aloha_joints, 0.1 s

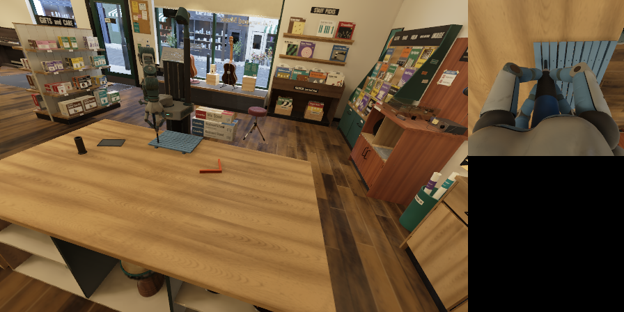R joints 3 -40 16 107 0 57 -99, 517 213 158, 0 0 -100, -72 70 0, 25, tips 0 -23 156, 23 0 155, 0 22 156, -22 0 156. Torso joints 553. Base. Camera 1580 959 695, -84 -16 -51, -24 96 10
[0.045, -0.694, 0.280, 1.873, -0.003, 0.992, -1.722, 0.16, 0.000, -0.023, 0.156, 0.023, 0.000, 0.155, 0.000, 0.022, 0.156, -0.022, 0.000, 0.156, 0.553, 0.000, 0.000, 0.000]

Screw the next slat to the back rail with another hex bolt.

[0.046, -0.692, 0.273, 1.870, -0.009, 1.002, -1.721, 0.07, 0.001, -0.007, 0.148, -0.009, -0.003, 0.134, 0.003, -0.001, 0.143, 0.001, -0.003, 0.145, 0.553, 0.000, 0.000, 0.000]
